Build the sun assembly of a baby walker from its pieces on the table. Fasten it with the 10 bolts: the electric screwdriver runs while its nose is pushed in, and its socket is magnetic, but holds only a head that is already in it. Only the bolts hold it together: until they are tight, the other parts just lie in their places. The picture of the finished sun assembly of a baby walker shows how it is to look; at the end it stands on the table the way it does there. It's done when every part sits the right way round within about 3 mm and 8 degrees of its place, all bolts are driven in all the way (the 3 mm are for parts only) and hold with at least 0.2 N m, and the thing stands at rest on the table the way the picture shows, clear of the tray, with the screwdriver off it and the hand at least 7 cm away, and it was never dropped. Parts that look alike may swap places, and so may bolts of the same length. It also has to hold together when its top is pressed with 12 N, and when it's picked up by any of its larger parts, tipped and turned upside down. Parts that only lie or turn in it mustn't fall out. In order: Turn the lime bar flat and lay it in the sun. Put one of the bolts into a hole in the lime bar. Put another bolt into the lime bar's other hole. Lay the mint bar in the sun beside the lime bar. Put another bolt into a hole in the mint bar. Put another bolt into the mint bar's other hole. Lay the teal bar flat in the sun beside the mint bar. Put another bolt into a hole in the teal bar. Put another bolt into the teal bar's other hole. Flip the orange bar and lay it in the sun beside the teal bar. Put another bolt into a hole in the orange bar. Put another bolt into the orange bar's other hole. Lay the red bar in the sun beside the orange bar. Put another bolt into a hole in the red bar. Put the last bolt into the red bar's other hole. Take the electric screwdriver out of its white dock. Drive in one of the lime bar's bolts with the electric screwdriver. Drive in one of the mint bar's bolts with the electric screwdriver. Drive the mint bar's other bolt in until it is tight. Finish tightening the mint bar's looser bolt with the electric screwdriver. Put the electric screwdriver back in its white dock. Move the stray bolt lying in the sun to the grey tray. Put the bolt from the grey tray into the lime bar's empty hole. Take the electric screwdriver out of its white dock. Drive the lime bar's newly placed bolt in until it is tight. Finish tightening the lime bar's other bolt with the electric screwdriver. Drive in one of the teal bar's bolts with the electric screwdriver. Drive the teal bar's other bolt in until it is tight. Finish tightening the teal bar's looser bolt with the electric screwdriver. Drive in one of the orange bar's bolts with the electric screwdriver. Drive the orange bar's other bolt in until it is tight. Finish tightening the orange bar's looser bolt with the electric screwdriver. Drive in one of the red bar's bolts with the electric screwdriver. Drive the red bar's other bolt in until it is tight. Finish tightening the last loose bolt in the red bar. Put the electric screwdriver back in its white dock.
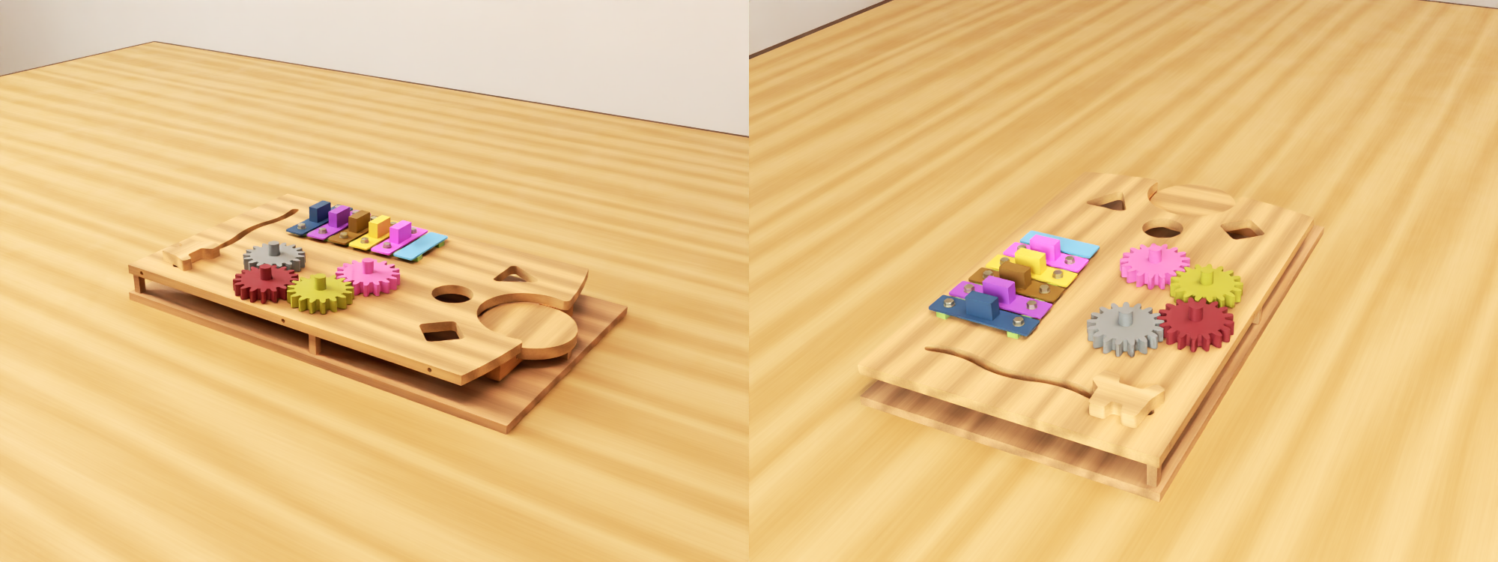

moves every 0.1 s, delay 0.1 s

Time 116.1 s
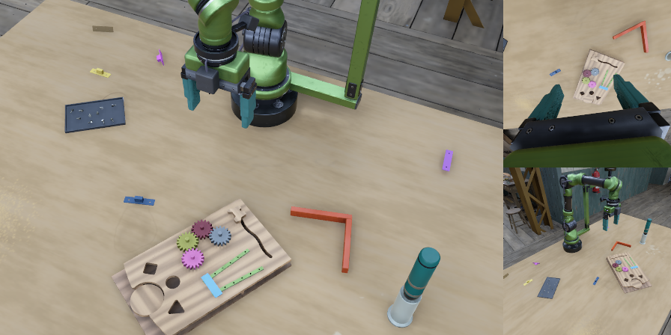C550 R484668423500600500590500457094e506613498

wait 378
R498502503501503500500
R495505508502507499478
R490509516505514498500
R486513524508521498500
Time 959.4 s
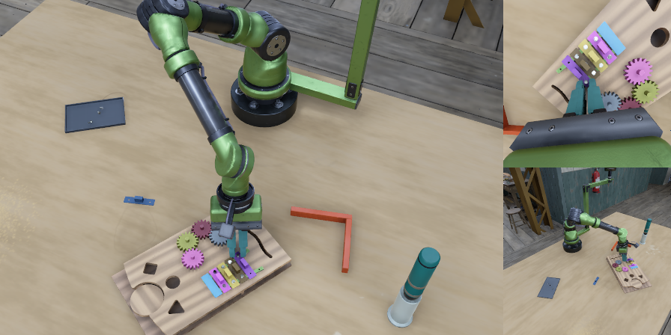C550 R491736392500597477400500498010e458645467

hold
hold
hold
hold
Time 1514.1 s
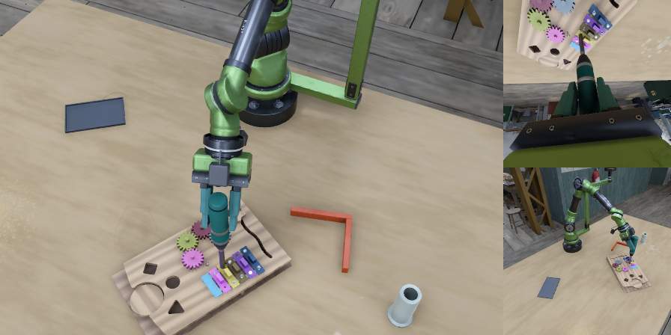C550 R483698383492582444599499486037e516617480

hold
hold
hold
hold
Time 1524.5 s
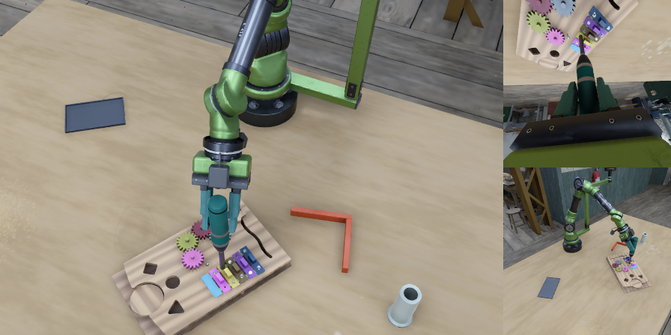C550 R483700383493582444599499486037e516618479

hold
hold
hold
hold
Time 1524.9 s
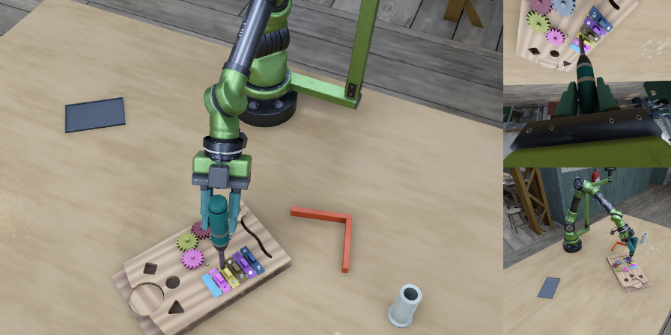C550 R483700383493582444599499486037e516618479

R499502501501500499500
R497499500501500498500
R492499501501500494500
R488500502500500491500
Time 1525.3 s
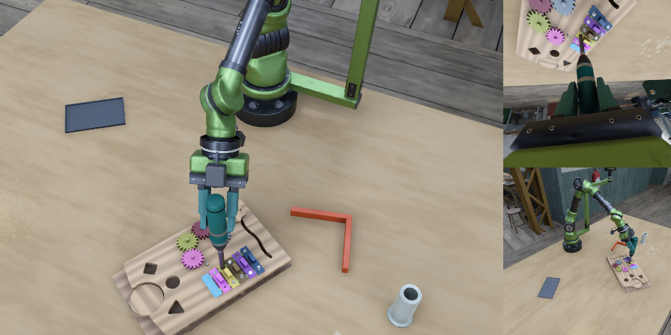C550 R482699383494582444599497486037e515617479

R485502502499500489500
R484502501499500489500
R485503501499501489500
R485504502499501489500
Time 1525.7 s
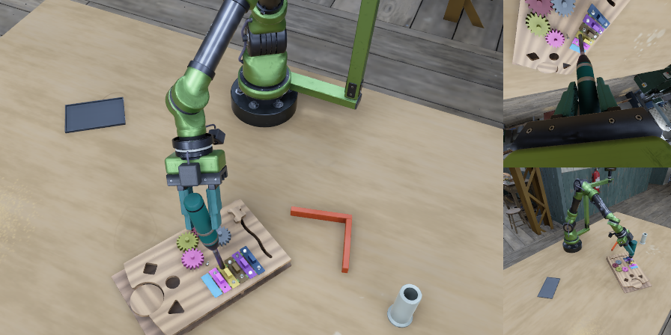C550 R476700384511581442597478487037e508618476

R486504502499500489500
R487505502499500490500
R490504502499501493500
R495503501500501497500
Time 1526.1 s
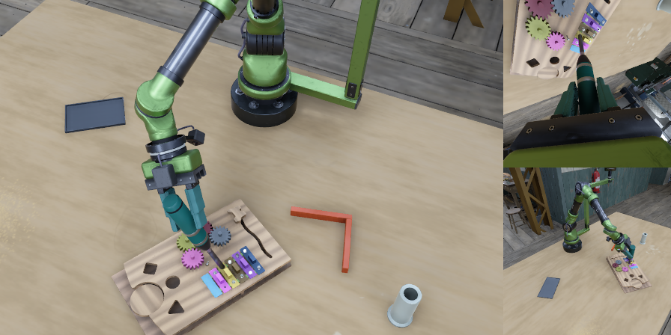C550 R470701385524576440591461487037e502621472

R498501500
R499500500
R499499500
R499498499
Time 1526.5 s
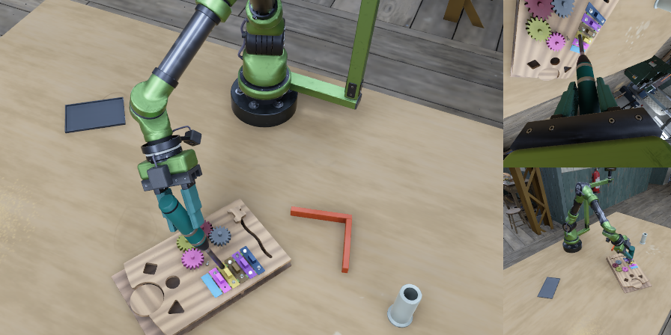C550 R469701385525576440590459487037e501621471

R499497499
R499496500
R500493500
R500491500
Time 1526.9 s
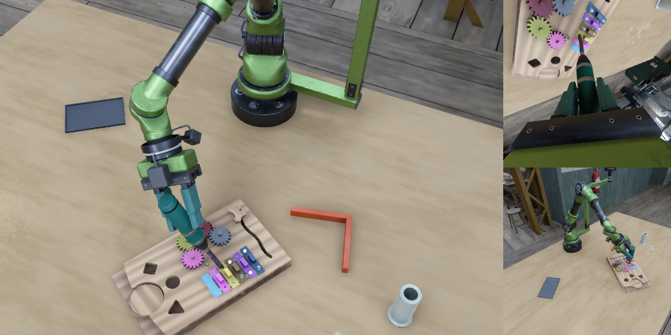C550 R469701385525576440591460487037e501621471

R504488499500500502500
R509486497500500507500
R516488495501500512500
R521493494502500514500
